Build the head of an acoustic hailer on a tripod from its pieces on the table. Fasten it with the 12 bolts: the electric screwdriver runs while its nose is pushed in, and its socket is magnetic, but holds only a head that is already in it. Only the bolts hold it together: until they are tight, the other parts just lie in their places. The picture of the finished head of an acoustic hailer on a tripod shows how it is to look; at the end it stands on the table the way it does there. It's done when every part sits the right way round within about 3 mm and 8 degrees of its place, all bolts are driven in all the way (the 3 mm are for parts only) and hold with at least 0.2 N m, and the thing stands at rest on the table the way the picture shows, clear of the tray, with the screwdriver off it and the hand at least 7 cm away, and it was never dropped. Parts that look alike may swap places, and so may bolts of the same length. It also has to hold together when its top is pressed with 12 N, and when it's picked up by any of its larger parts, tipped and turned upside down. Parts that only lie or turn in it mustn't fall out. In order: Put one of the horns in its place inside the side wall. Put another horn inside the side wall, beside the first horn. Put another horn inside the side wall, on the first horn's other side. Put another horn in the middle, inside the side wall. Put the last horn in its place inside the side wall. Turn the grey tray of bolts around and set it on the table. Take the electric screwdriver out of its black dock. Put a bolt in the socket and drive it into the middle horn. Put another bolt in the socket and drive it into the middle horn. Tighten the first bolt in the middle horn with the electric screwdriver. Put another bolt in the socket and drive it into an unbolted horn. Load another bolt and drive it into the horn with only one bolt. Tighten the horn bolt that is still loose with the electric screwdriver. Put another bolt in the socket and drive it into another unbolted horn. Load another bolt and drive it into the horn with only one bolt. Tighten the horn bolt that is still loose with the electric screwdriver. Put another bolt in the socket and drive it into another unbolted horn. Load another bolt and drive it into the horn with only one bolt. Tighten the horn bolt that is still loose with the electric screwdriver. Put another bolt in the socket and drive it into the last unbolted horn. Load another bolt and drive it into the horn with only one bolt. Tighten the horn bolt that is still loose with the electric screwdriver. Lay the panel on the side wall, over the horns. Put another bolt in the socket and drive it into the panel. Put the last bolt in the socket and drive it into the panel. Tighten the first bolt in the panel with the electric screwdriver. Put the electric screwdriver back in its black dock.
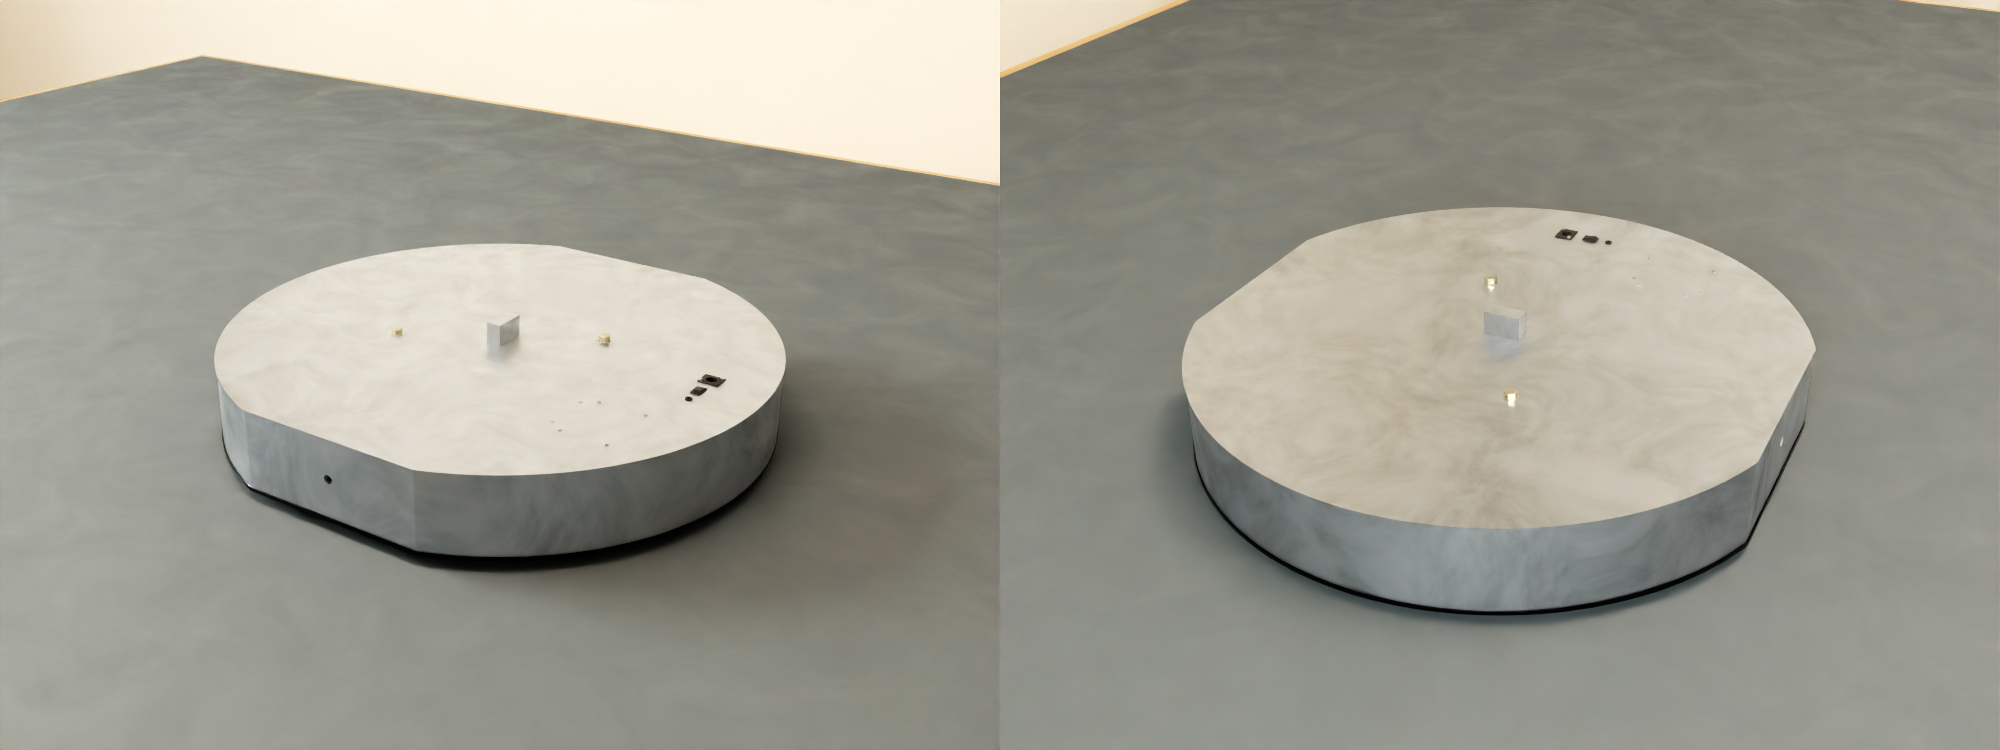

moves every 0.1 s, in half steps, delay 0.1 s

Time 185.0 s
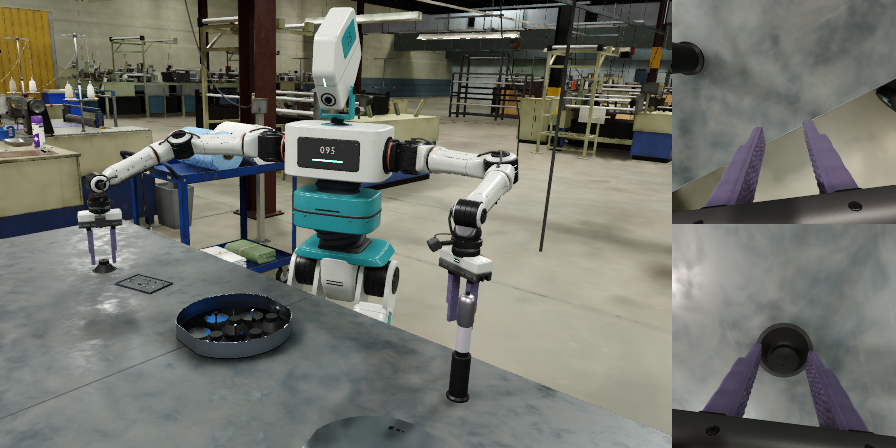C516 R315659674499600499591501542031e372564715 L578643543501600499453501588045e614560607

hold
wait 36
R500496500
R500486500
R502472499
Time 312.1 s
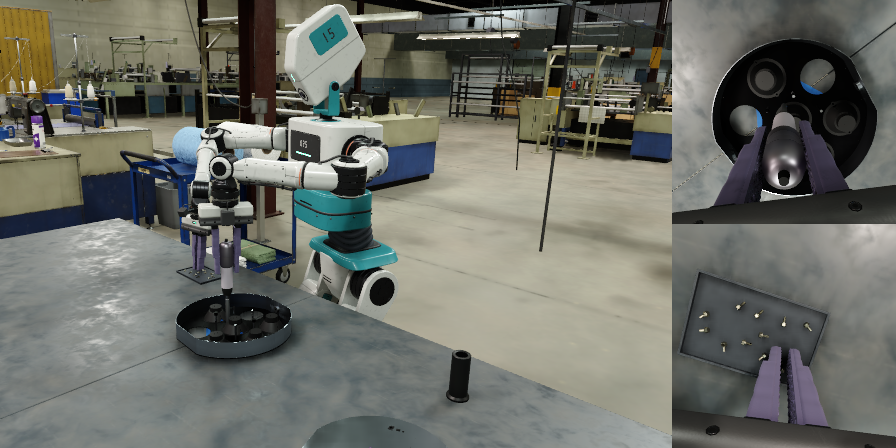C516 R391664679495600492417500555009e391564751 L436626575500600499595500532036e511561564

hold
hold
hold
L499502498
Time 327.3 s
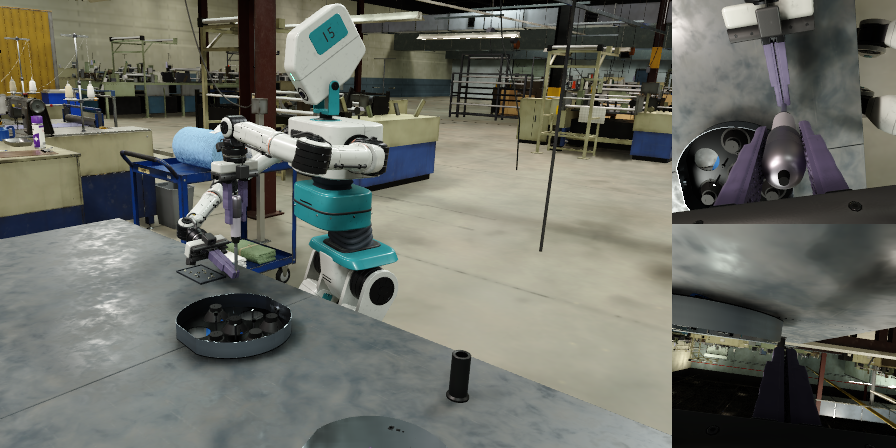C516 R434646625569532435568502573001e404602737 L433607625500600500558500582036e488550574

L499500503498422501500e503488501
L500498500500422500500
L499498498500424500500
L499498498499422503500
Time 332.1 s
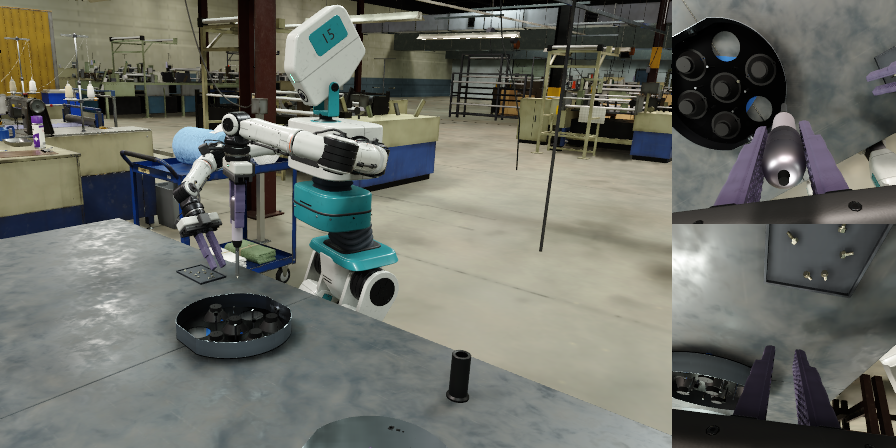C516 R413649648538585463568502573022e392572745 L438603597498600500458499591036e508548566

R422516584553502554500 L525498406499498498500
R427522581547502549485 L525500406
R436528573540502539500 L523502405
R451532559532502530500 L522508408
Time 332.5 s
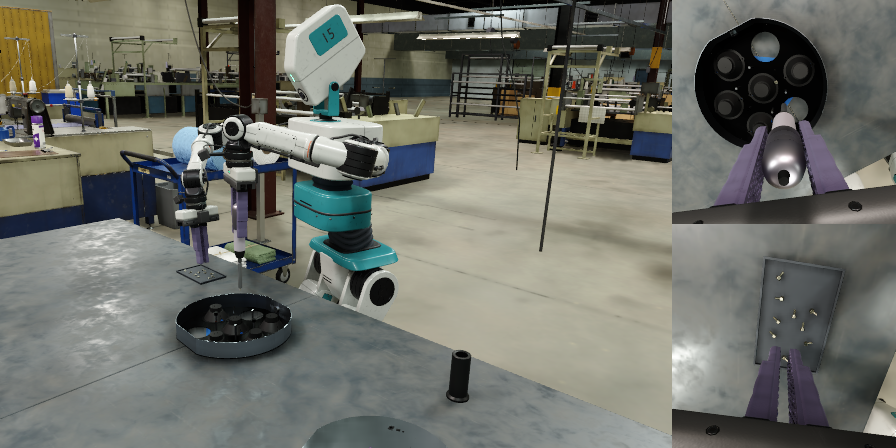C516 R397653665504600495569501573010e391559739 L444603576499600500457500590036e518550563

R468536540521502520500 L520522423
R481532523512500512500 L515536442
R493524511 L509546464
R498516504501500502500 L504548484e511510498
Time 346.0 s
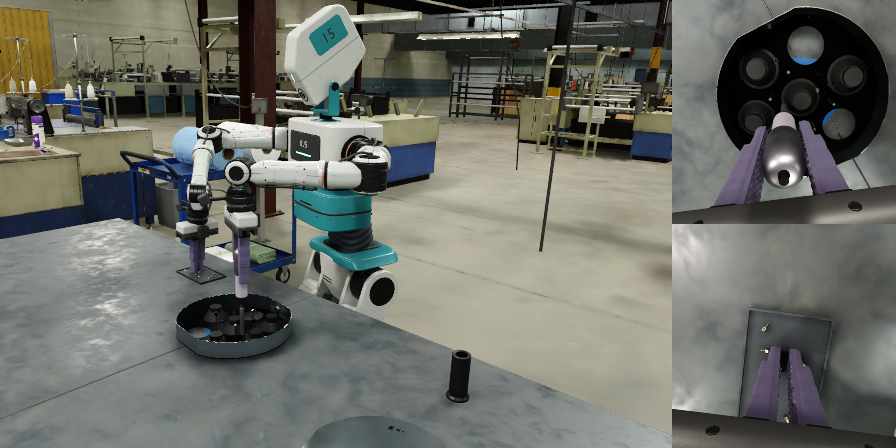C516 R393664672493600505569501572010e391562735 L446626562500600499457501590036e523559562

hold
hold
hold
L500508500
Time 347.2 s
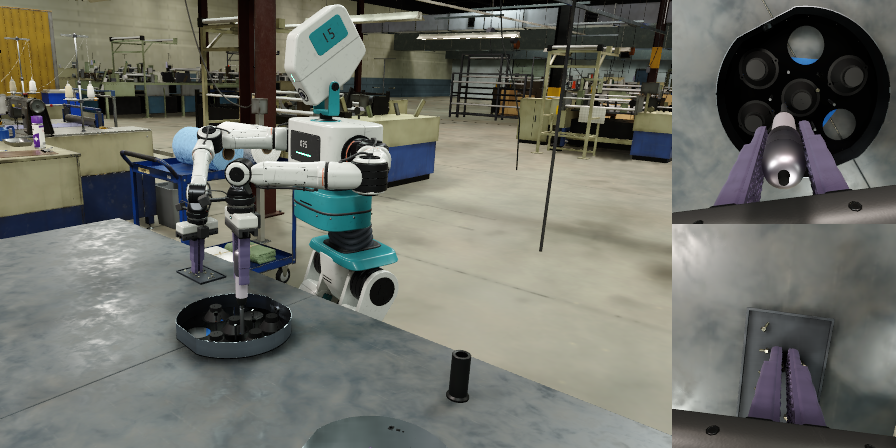C516 R393664672494600505569501572003e392562734 L446626562500600499457501590036e523559562

hold
hold
R500504500500500500508
hold
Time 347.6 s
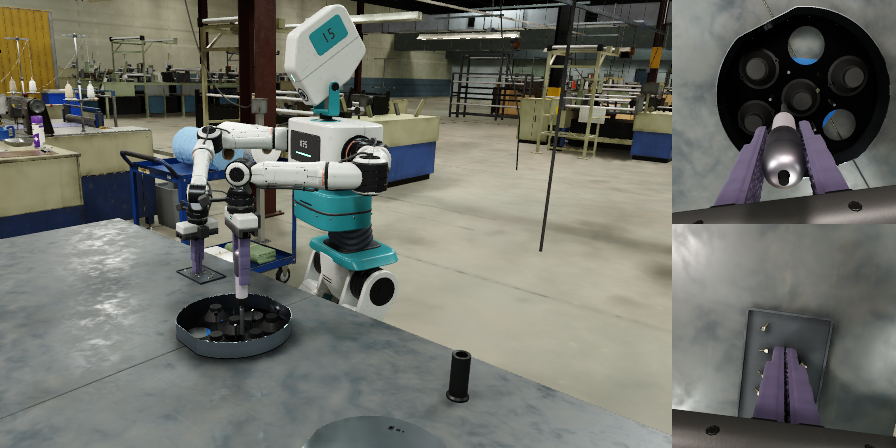C516 R393664672494600505569501572002e392562735 L446626562500600499457501590036e523559562

hold
hold
hold
R500504500500500500508
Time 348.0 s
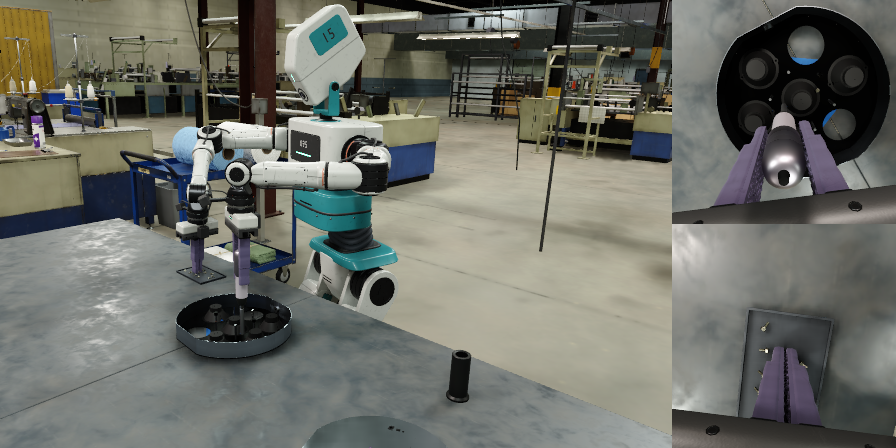C516 R393664672493600505569501572002e391562735 L446626562500600499457501590036e523559562

hold
hold
hold
hold
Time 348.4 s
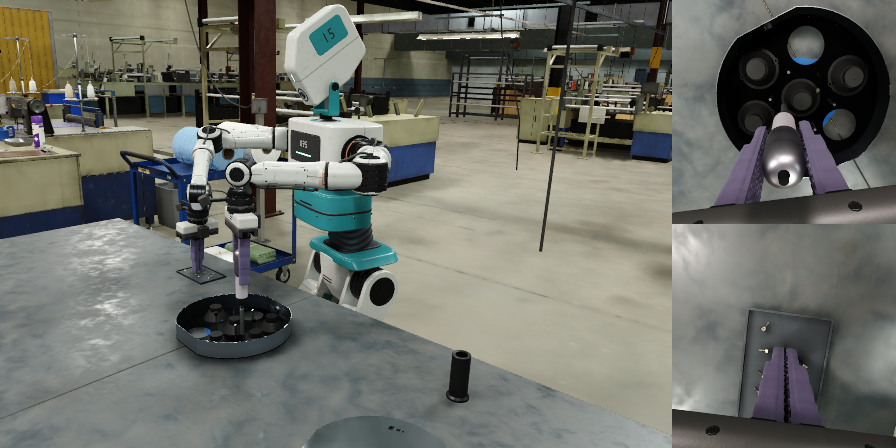C516 R393664672493600505569501572002e391562735 L446626562500600499457501590036e523559562

hold
hold
hold
hold
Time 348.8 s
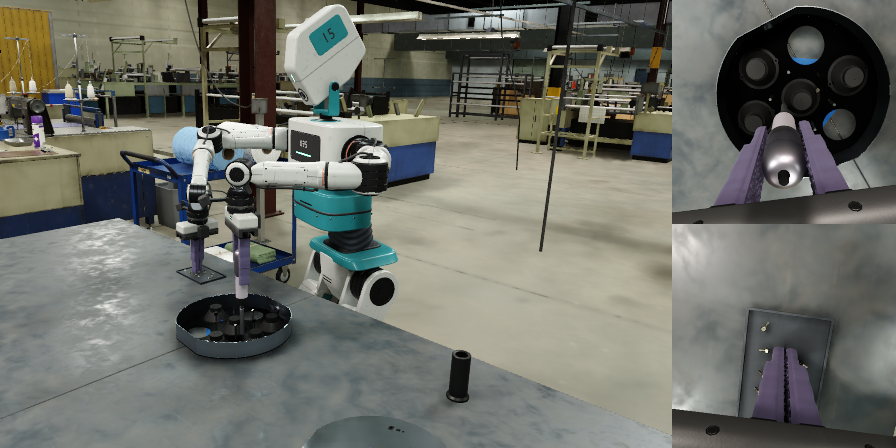C516 R393664672493600505569501572002e391562735 L446626562500600499457501590036e523559562

hold
hold
hold
hold
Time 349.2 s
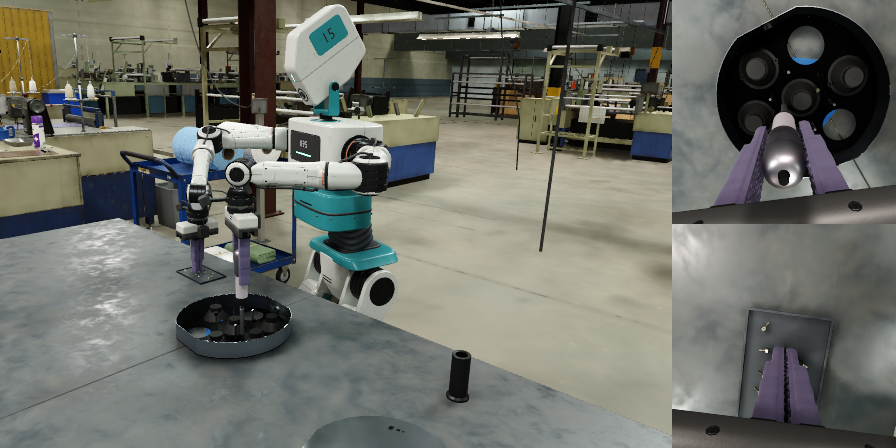C516 R393664672493600505569501572002e391562735 L446626562500600499457501590036e523559562

L500504500
L500498500
L500482500
L500466500
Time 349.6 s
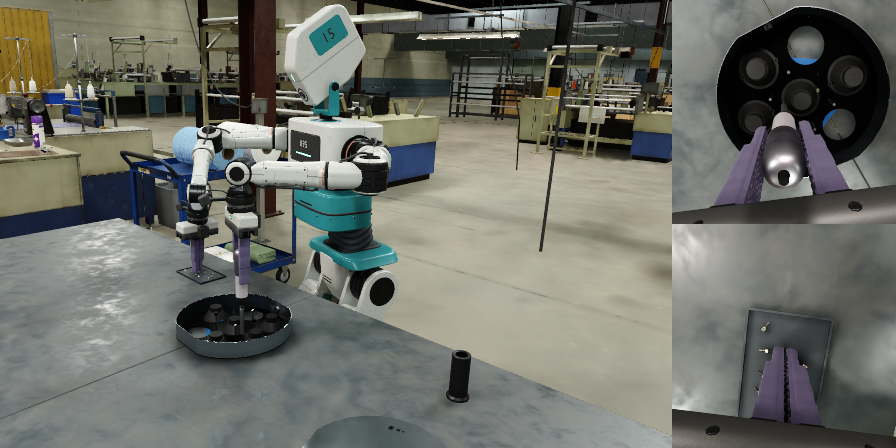C516 R393664672494600505569501572002e391562735 L447625562499600499458501591036e523558562

L493448509
L485446518
L472456531
L461470540
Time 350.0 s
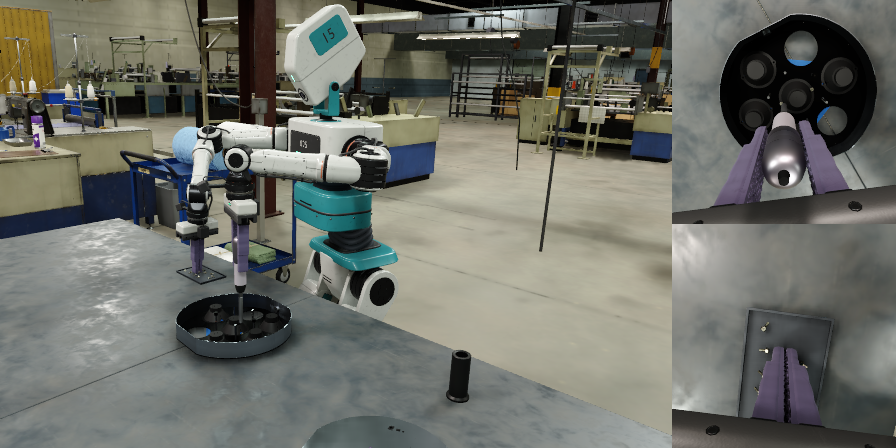C516 R393664672493600505569501572002e391562735 L445616565499600499457501590036e520555563

L461490544
L464506542e465494507
Re501496495 L476514530
L486514515e488502503
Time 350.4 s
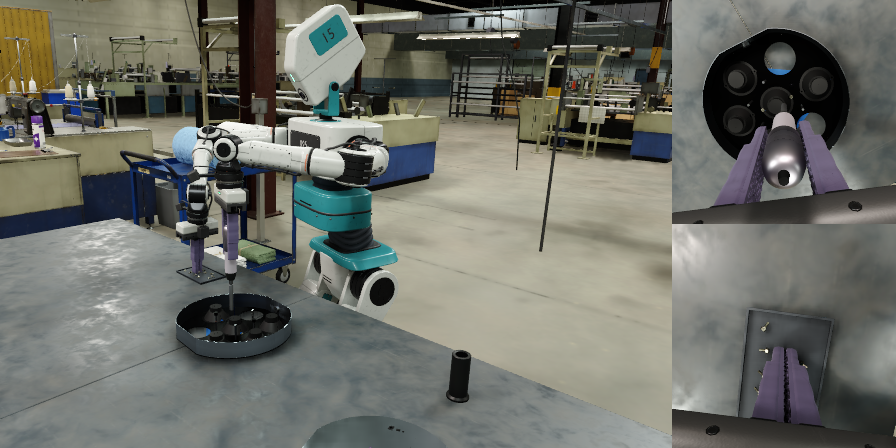C516 R393664672494600505569501572002e392562735 L436615574500600499457501590036e512553564

Re500498496 L495510508
L499504503
hold
hold
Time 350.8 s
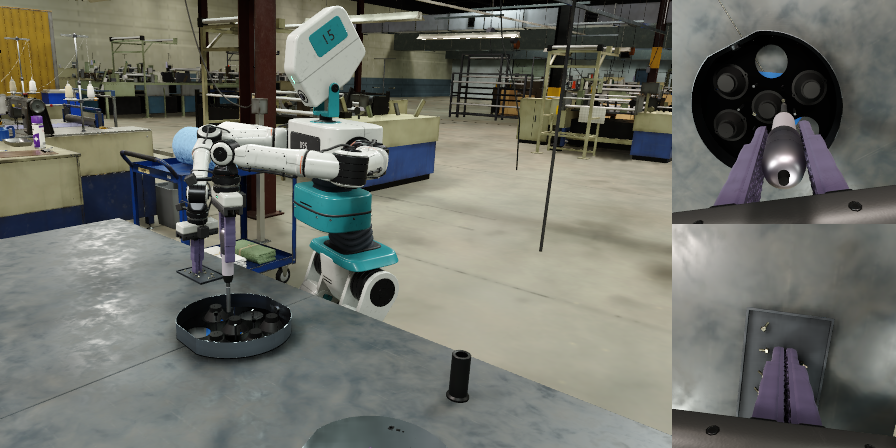C516 R393664672493600505569501572002e392561734 L435617575499600499457500590036e511555564

hold
hold
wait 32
L500500500
L499512498
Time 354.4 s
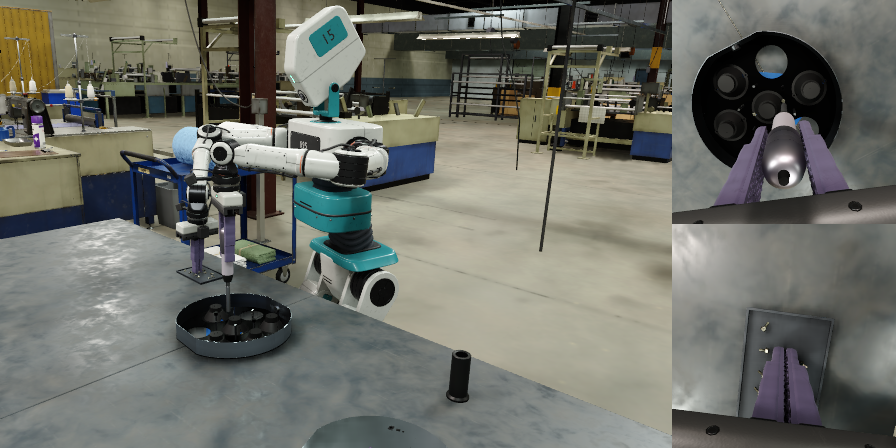C516 R393664672493600505569501572002e392561734 L435617575499600499457500590036e511555564

L497526495
L496528498
L497522499
L500514500
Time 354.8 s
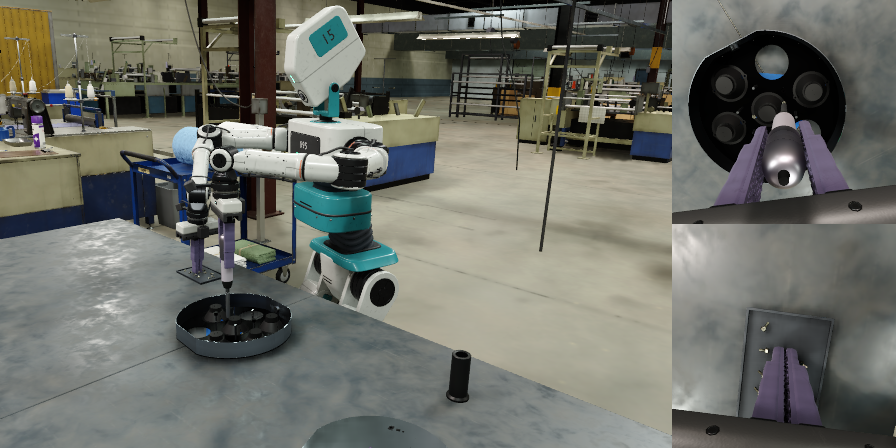C516 R393664672493600505569501572002e392561734 L435622575499600499457500590036e511557564

L502510499
L499508498
L499506498
L497502499
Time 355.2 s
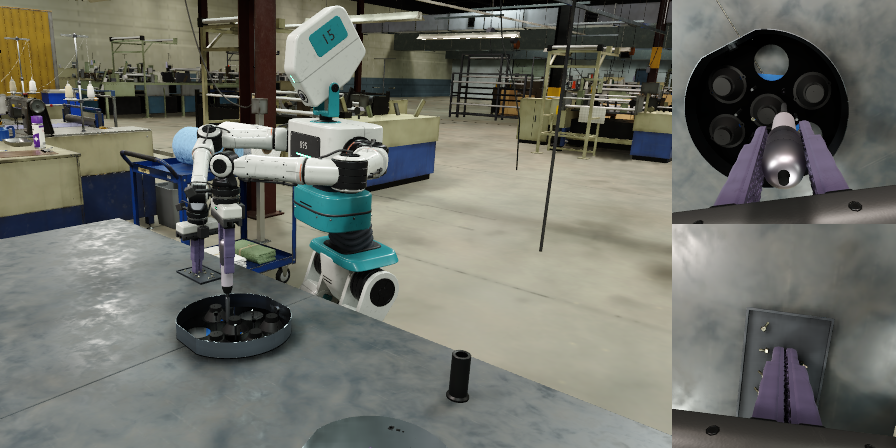C516 R393664672493600505569501572002e392561734 L435625574499600499457500590036e511558564

hold
L500498500
L504500502
L502500503
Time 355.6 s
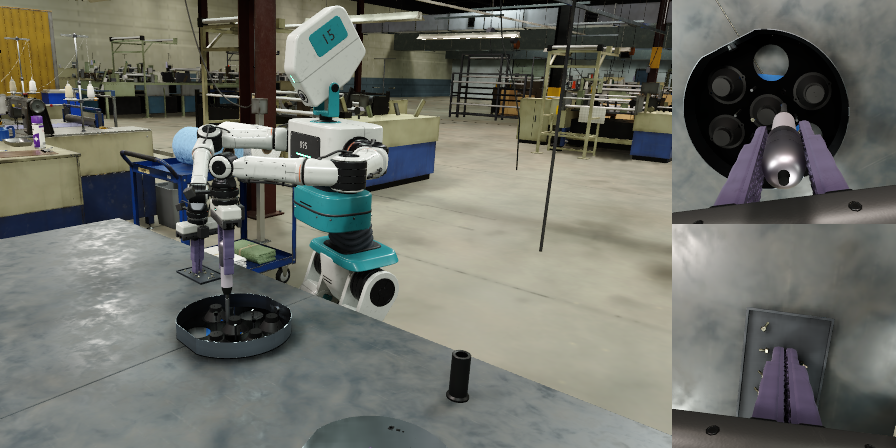C516 R393664672493600505569501572002e392561734 L435625575499600499458500591036e511558564

L497500502
L496500500
L500500496
L503500498
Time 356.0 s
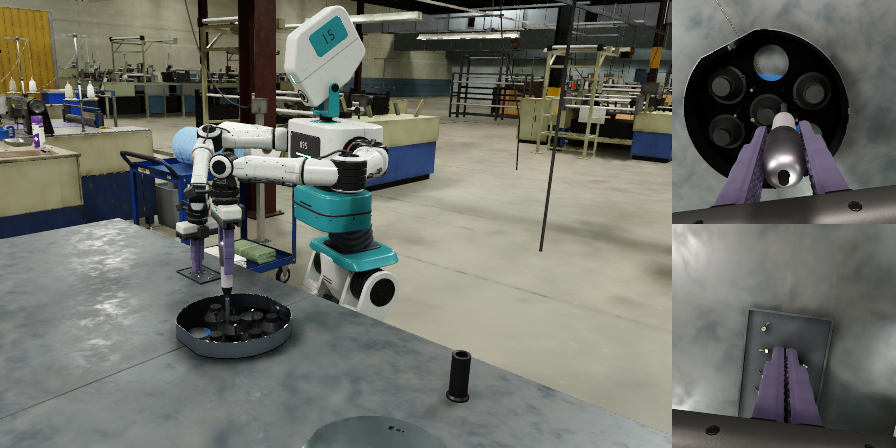C516 R393664672493600505569501572002e392561734 L435625575500600499458501591036e511558564

L505500504
L504500507
L504500507
hold
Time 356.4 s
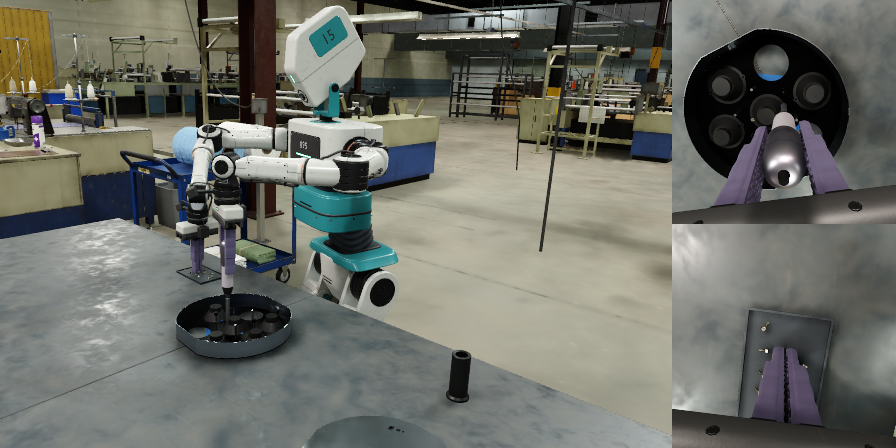C516 R393664672493600505569501572002e392561734 L435625575498600498457501590036e512558564

hold
hold
hold
hold
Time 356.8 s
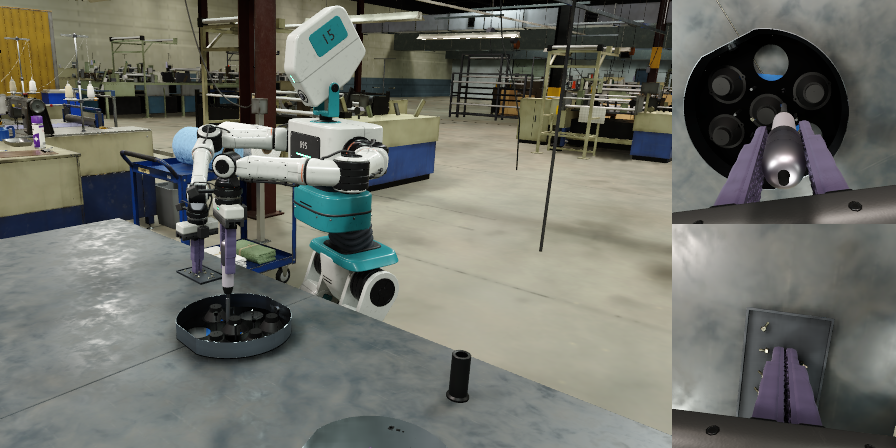C516 R393664672493600505569501572002e392561734 L436625575498600498457501590036e512558564

hold
hold
hold
L501502502
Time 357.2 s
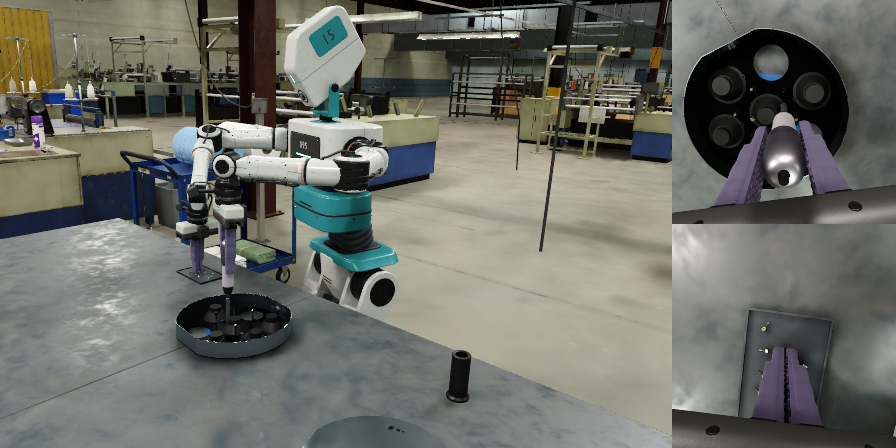C516 R393664672493600505569501572002e392561734 L436625575498600498457501590036e512558564

L497502495
L496502493
L495506496
hold
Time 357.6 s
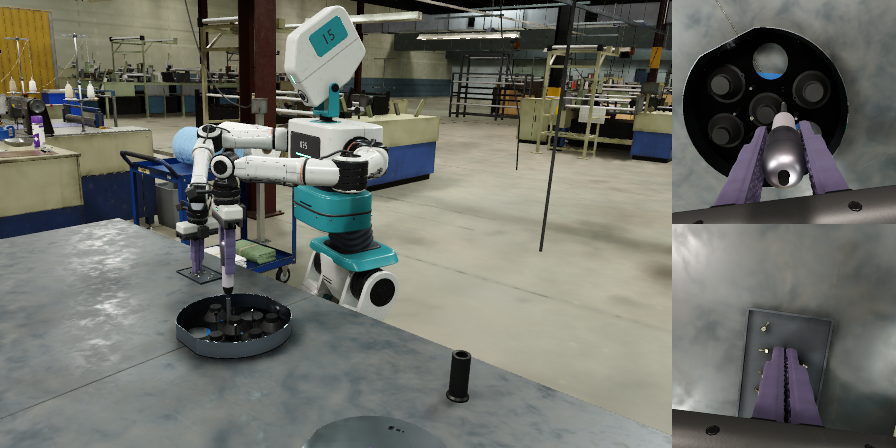C516 R393664672493600505569501572002e392561734 L435625575500600500457500591036e511558564

L499508498
L499508498
L499510498
L499510498
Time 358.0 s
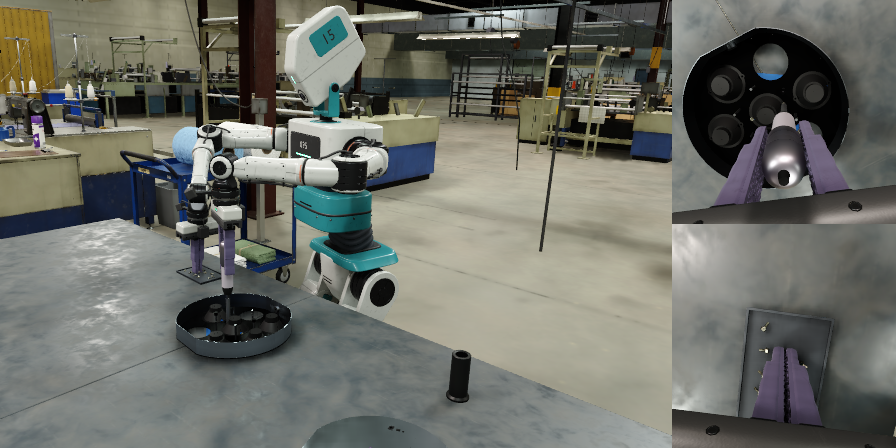C516 R393664672493600505569501572002e392561734 L435625575500600499457501590036e511559564

L500512500
hold
L502510499
L502512499
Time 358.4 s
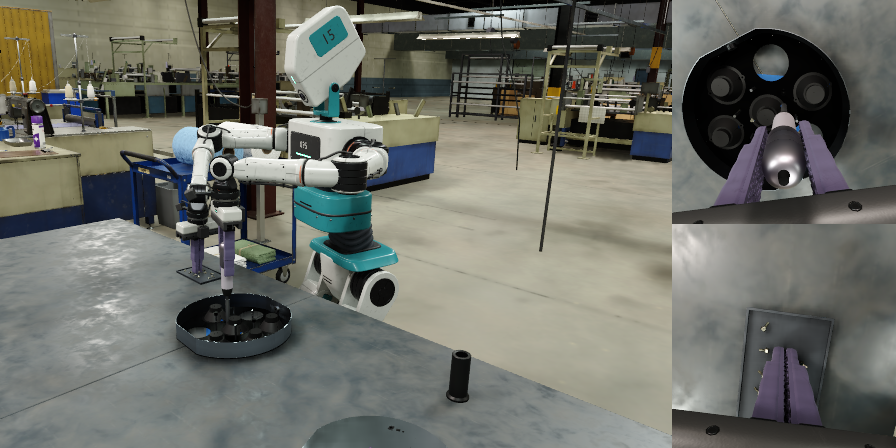C516 R393664672493600505569501572002e392561734 L435626575499600499457501590036e511559564

hold
hold
hold
hold
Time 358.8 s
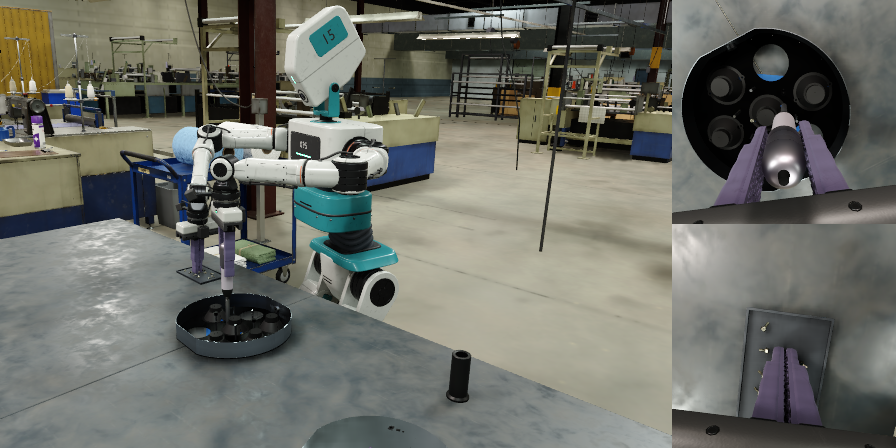C516 R393664672493600505569501572002e392561734 L435626575499600499457500591036e511559564

hold
hold
hold
hold
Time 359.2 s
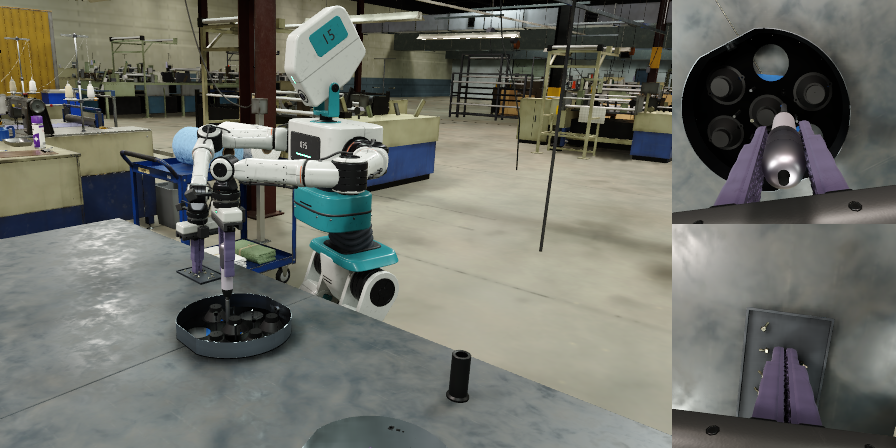C516 R393664672493600505569501572002e392561734 L435626575499600499457500591036e511559564

hold
hold
hold
L500508500500502500500
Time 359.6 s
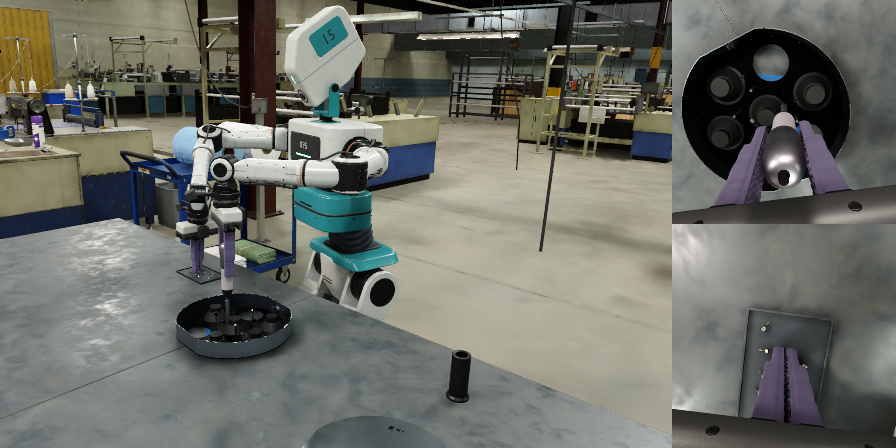C516 R393664672493600505569501572002e392561734 L435626575499600499457500590036e511559564

hold
hold
hold
hold
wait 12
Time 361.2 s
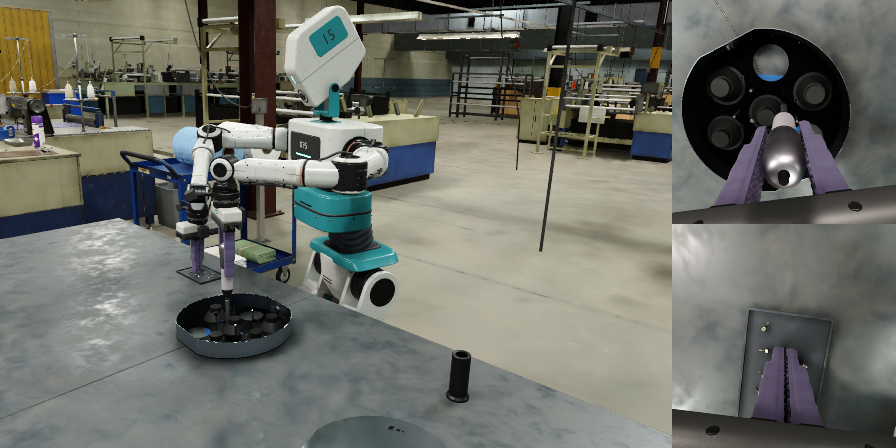C516 R393664672493600505569501572002e392561734 L435626575499600499458501591036e511559564

hold
hold
hold
hold
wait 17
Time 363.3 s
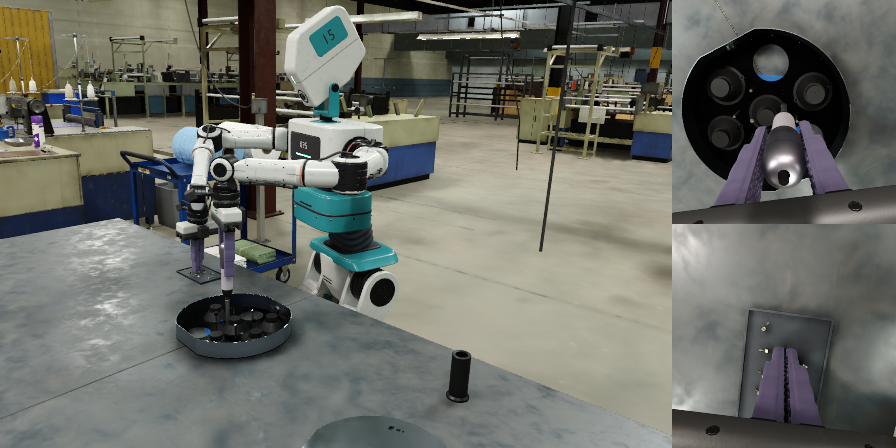C516 R393664672493600505569501572002e392561734 L435626575499600499458501591036e511559564

hold
hold
hold
hold
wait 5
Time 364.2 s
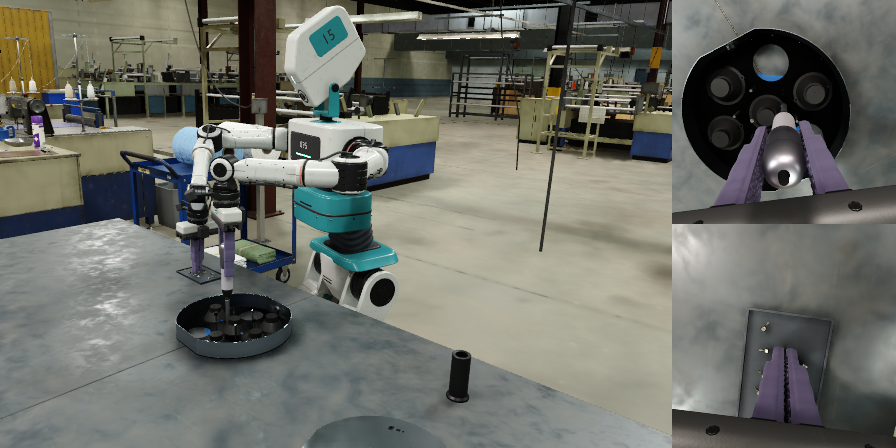C516 R393664672493600505569501572002e392561734 L435626575499600499458501591036e511559564

hold
hold
hold
hold
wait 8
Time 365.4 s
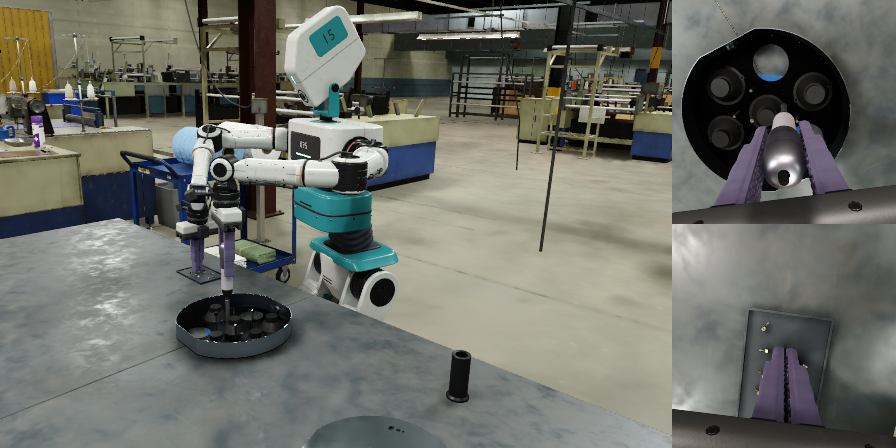C516 R393664672493600505569501572002e392561734 L435626575499600499458501591036e511559564

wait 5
R500504500500500500490
R500500500 L502504499
R498494501 L500500500
R501484497 L500486500
R507474491498500497500 L501468502
